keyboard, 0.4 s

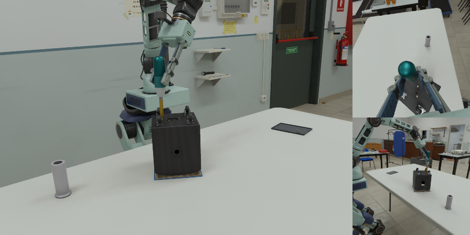R -55 139 914, -37 82 -45, -78 0 63, 35. Base. Camera 1216, -1 28 96, 100 5 0

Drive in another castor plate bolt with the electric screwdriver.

> s1 x10
